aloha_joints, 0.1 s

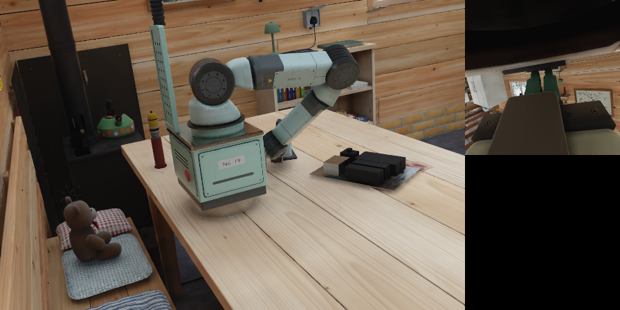R joints 13 87 28 133 -36 -66 127, 315 231 22, 47 75 -46, -85 53 0, 10. Camera -417 -1296 622, 32 89 -33, 92 -37 -11
[0.231, 1.521, 0.483, 2.328, -0.623, -1.151, 2.219, 0.10]

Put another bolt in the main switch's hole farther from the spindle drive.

[0.231, 1.521, 0.483, 2.328, -0.623, -1.151, 2.219, 0.00]
